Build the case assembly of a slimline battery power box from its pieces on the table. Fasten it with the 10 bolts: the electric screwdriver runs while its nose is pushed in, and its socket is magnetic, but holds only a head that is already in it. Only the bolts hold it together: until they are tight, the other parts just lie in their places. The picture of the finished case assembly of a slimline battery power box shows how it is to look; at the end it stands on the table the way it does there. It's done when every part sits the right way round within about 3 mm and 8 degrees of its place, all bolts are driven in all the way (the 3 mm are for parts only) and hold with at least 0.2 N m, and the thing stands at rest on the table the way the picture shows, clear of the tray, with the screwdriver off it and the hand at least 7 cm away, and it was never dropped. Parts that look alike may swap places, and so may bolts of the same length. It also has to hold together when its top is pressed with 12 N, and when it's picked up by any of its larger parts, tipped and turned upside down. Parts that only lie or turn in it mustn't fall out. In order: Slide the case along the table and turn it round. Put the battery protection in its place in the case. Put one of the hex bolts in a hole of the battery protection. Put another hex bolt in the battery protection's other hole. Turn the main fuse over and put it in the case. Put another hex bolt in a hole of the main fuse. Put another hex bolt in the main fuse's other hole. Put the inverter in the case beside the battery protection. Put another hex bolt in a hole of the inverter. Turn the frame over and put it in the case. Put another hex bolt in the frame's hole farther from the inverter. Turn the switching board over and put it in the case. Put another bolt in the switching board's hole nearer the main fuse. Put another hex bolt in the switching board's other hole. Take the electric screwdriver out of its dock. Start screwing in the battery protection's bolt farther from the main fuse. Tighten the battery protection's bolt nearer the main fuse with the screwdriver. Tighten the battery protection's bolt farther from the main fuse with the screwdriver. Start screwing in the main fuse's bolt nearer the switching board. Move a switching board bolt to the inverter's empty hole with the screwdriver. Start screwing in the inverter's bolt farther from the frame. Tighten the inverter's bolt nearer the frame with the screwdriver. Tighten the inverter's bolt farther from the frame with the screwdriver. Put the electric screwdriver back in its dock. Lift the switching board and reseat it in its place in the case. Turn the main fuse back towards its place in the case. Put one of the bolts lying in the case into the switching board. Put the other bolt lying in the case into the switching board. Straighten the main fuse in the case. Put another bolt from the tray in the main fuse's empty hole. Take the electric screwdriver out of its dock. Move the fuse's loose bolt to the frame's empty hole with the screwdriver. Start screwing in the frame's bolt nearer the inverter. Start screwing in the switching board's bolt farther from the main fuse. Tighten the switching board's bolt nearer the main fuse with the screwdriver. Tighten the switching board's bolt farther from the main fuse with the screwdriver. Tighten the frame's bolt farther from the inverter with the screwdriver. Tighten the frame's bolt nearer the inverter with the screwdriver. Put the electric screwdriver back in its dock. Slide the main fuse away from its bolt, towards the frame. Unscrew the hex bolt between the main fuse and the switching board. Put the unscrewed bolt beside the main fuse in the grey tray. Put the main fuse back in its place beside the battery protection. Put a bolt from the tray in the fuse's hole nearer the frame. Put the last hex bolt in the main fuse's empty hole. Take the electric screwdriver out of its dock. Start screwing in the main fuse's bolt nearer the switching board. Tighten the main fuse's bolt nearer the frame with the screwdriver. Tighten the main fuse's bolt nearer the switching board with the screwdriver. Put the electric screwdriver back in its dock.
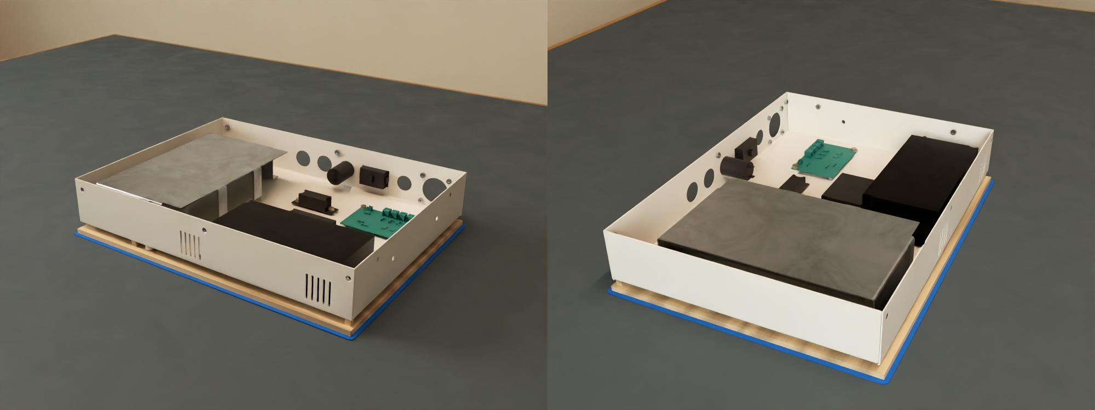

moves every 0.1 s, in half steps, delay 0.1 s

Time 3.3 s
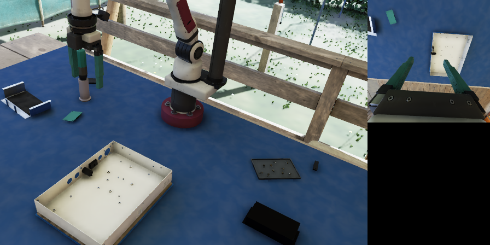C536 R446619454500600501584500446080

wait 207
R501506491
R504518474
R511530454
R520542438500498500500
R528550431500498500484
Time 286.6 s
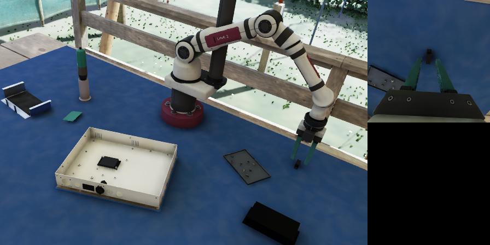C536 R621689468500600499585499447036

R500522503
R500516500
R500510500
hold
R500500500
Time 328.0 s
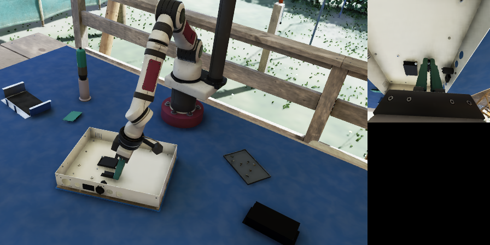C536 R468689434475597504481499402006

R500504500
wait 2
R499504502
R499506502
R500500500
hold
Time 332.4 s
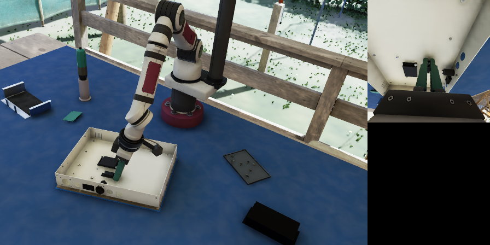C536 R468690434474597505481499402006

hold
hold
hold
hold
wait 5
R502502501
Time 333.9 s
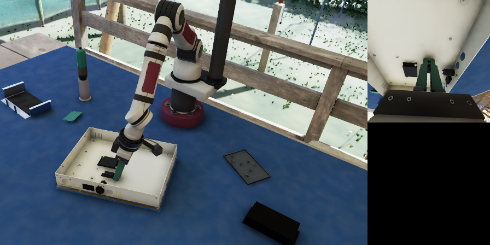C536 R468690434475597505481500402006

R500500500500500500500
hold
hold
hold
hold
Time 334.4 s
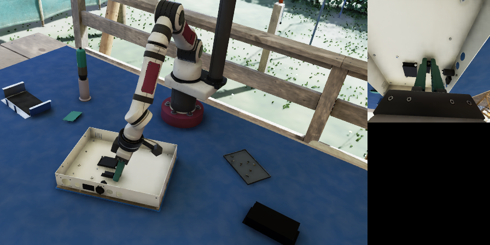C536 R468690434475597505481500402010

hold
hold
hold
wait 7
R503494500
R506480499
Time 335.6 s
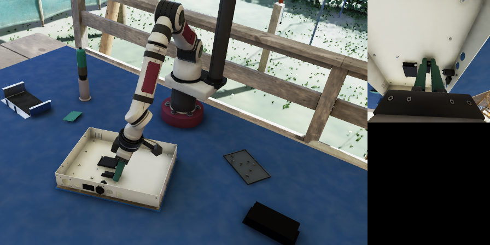C536 R468690434475597505481500402010

R507468497
R505470496
R504478498
R503488500
hold
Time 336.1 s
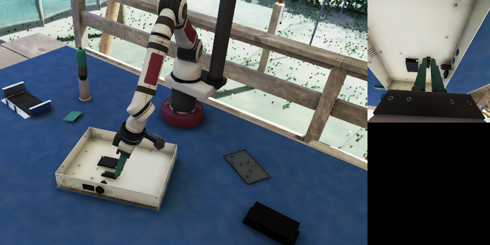C536 R469683434475597505481500402010

R500500500
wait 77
R503494500503498500500
R511484498506492499500
R523476499511480498500
R538472498521466498500
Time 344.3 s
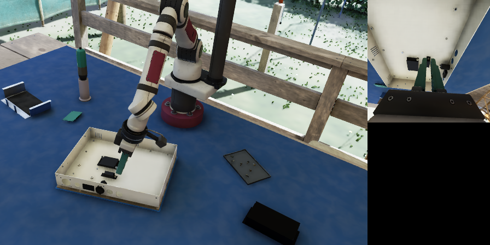C536 R471681434475597507485503401010

R553470499528456498504
R562470500531450495500
R566470501533448492512
R569474503536450491500
R572480506536450491500
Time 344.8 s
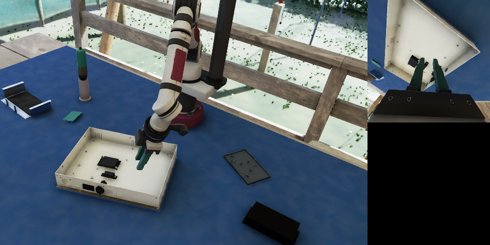C536 R486673434472594521528529408022

R575486510535450489500
R575494515537450487500
R574500517537450487500
R575502520537450487505
R578502522538452485500
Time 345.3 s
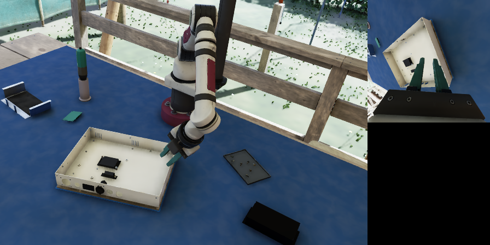C536 R506670437467587537567549445022

R580502523538454485500
R582500527539454484497
R583498533539454484500
R583500536540454482500
R583504538542456483500
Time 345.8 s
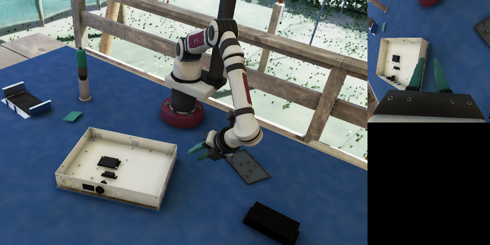C536 R528670444458576550587549498024

R583512543543458482500
R582520547541462481500
R579528548540464479500
R577536551539466481500
R573542556537470483500
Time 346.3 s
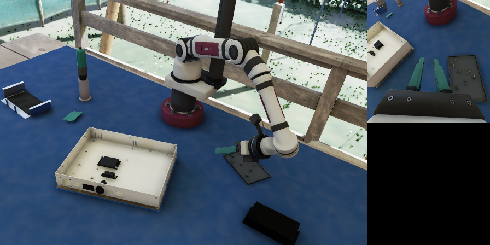C536 R550674456449563559585526546024

R564544554535474483500
R549538548529478484500
R535534537521484488500
R521530522512492494500
R510522510505498496500
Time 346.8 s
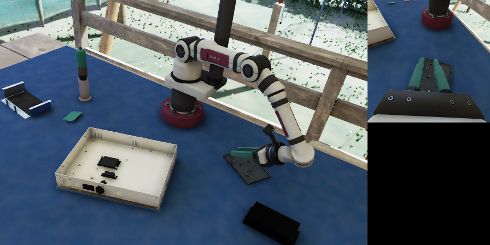C536 R564684468442553562574502567024

R503512502
hold
R500500500500500500500
hold
hold
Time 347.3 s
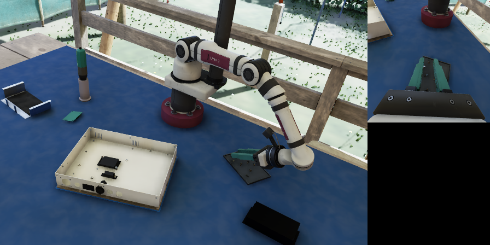C536 R564686469442552563574500567024

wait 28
R500502500500500500490
R497504500
R495508504
R495510506
R498510506
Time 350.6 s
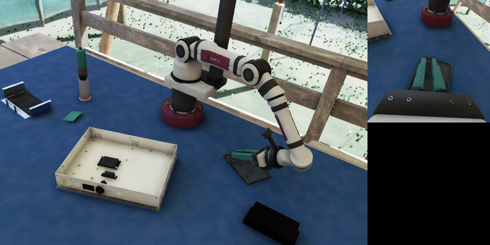C536 R564688470443552563574500567014

R498508506
R496510505
R496510505
R496510505
R498508503
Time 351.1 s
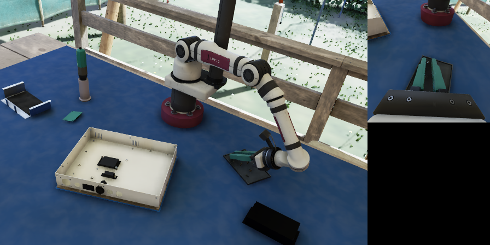C536 R563690471442552563574500567014

R498506503
hold
R497504500
R497504500
R500500500
hold
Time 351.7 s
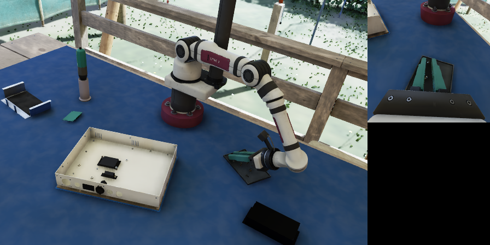C536 R562691472443552563574500567014

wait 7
R500500500500500500486
hold
R498498499
hold
hold
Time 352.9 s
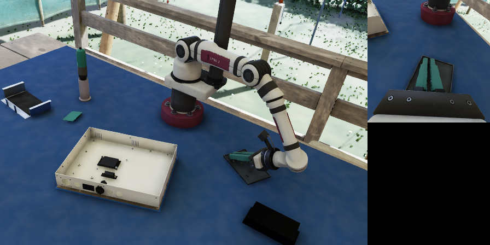C536 R562691472443552563574500567006

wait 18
R500494500
R500480500501500498500
R493470500502500497500
R479472502506500492500
R463476503509498484500
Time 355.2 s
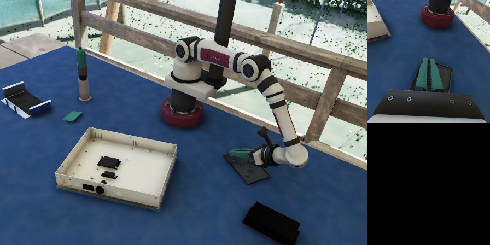C536 R561687472444553563574498567006

R449476505511498478500
R441476514510498475500
R438478524508500471500
R439480533508502469500
R443484538505502469500
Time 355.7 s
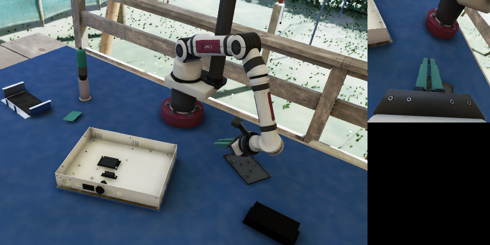C536 R546681476457560568570475566006

R446486537501504464500
R448484531499506457500
R448484517494504451500
R452488495487502446500
R454492471480500446500
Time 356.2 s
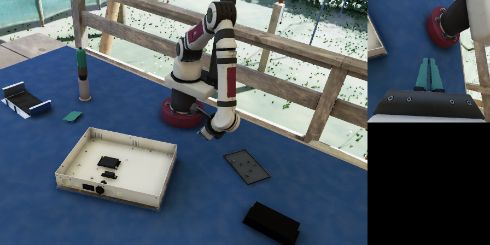C536 R532677483487573568557450565006

R450492456475498450500
R444490452469496455500
R435488450461494462500
R426486449459492468500
R420486444460492476500
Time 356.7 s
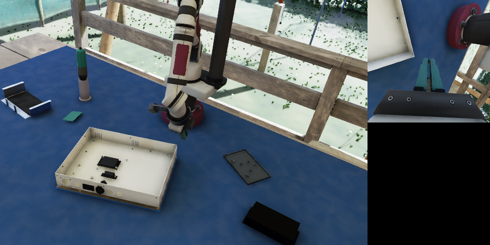C536 R517674472521587545532450580006

R417490440462492485500
R418494436466494493500
R418498433472496497500
R418502433477498498500
R415504436477498501500
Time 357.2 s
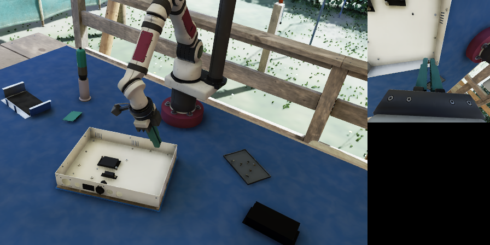C536 R495672455531593520523472593006

R412504441476498502500
R410504444478498504500
R409504449479496505500
R415502458481496506500
R424502469482498504500
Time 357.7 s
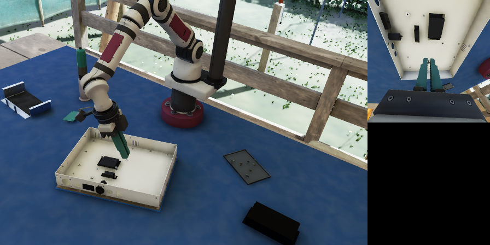C536 R472673441530595504520490597006

R438506480486500505500
R463514490492500504500
R482518497
R494510498
R498504499499500502500
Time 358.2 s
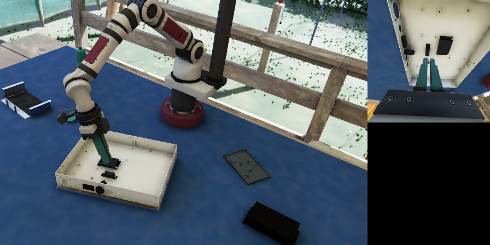C536 R461676437528596496520498598006

hold
R500500500
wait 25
R501486498
R504468498
R524466495506508495500
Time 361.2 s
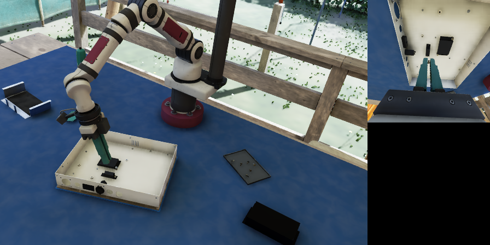C536 R461675437527596495520499598006

R551476488513518489500
R575488485519526487500
R591494487523530485500
R600498491528532486500
R604502496531532485500
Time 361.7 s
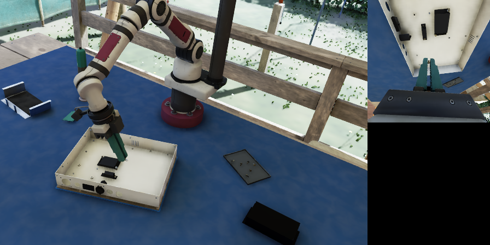C536 R476669434534594503536484592006

R606504500532534486500
R605506505534534490500
R603508508536532491500
R601510511536532494500
R600512518540532497500
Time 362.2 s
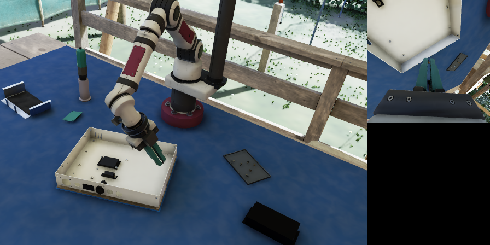C536 R504671435545588518559456568006

R598512525542530501500
R596512531542530503500
R593512535544530505500
R592510540544530507500
R593508545546528511500
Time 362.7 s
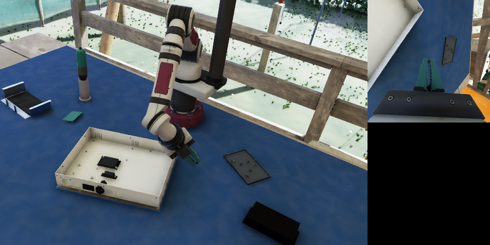C536 R530674442550579536575440528006

R588508552548528515500
R584510554549528518500
R581516559546526521500
R579518562547524524500
R577522564549522528500
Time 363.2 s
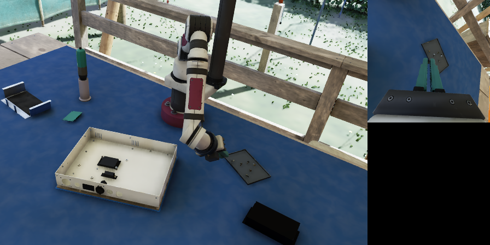C536 R553677455549568555586451483006

R573526566546522531500
R563528563542520531500
R548526560538518530500
R536528546528512523500
R522532528517506515500
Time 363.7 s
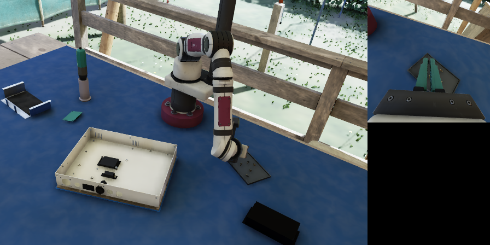C536 R571683472543556571588490454006

R511530513507504507500
R505524504
R502514501
R500506500
hold
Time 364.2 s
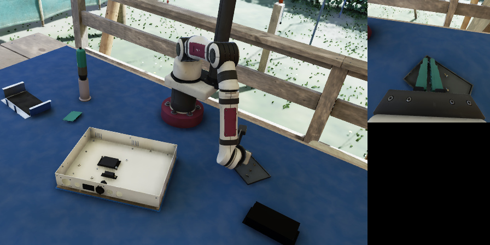C536 R574690476541553574587500451006

hold
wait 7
R501502498
hold
R500504500
hold
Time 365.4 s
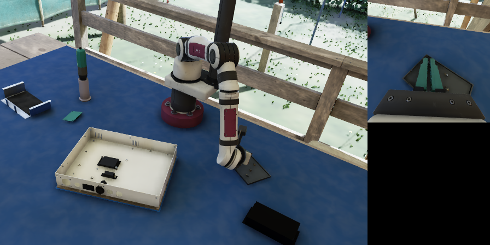C536 R574690476541553574587500451006

R500502500
R500502500
R500504500
R500504500
R500504500
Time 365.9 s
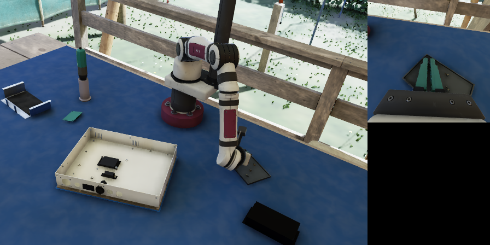C536 R574691476541553574587500451006

R498504499
R500500500
hold
hold
hold
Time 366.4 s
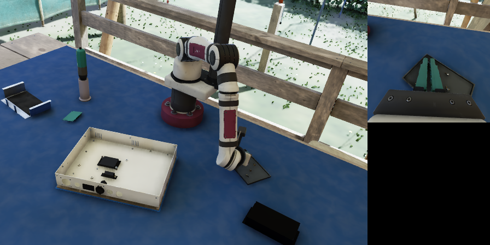C536 R574691476542553574587500451006

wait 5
R500500500500500500515
R500500500500500500504
hold
hold
hold
hold
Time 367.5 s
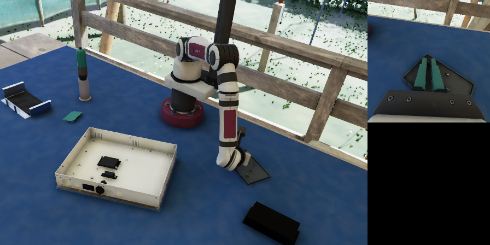C536 R574691476541553574587500451010

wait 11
R500496500
R499486502
R498478503500496500500
R496478509498486499500
R491484519497472498500
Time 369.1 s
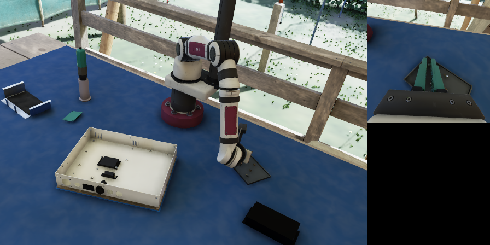C536 R574688476540553574588499453010

R484490525495458496500
R478492526494448495505
R474494526494444495500
R472494522495442496513
R472492514495440496500
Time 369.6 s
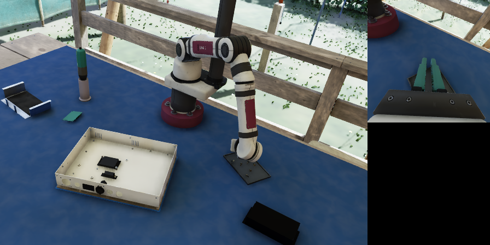C536 R568686483508557582600494495018

R473492507497440498500
R474492498498440499500
R476494492497440500500
R478498486497440500500
R482502480498440503504
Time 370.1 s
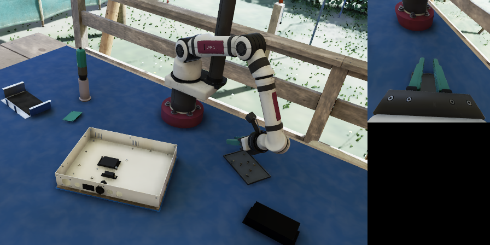C536 R561684483464560572587493549023

R489504475499440504500
R494506471499440504500
R499506467498440506497
R507504463497440508500
R515502459499442509500
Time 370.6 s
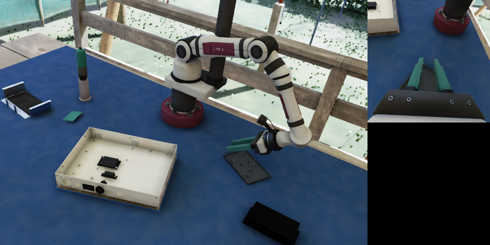C536 R560685475429558541548497588027

R521500458499446509500
R523498465497454508500
R520500472498464506500
R512508484499476504500
R506514492499488502500
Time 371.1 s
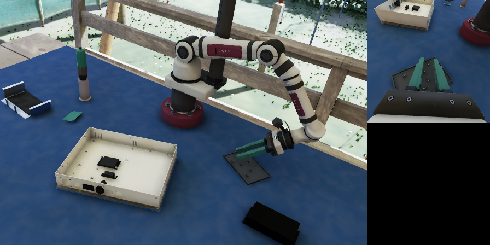C536 R565685465415552507508500600024

hold
hold
hold
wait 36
R500502500500500500490
R498504503
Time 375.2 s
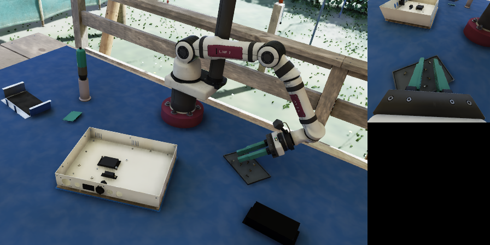C536 R565686465415552504505500600024

R495508504
R493508503
R493508500501500498500
R494510501
R494510501
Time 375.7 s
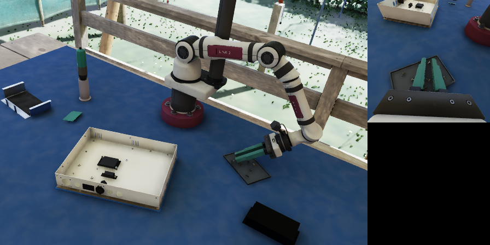C536 R564688465415552504504500600014

R494510501
R494510501
R494508501
R496506499
R497506500
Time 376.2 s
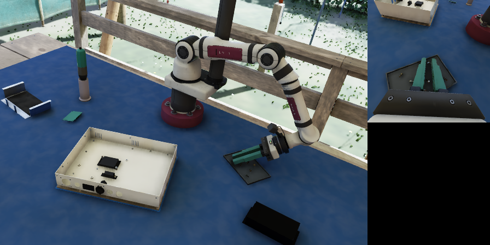C536 R562691466415552504505499600014

hold
R499504502
R499504502
R500500500
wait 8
R500500500500500500486
hold
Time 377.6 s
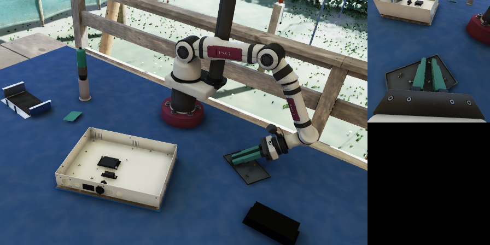C536 R562691466415552504504499600014

R500500503
hold
R500500500
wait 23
R500494500
R498478499
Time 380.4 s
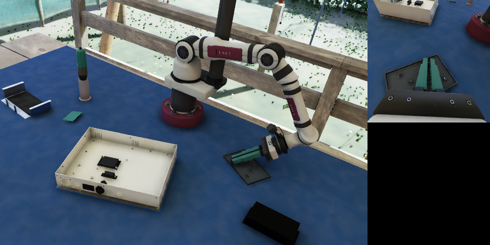C536 R562691466415552504504499600006

R494468495504502498500
R484474488510508493500
R476480482517512490500
R468482476521514485500
R463482473522516479500
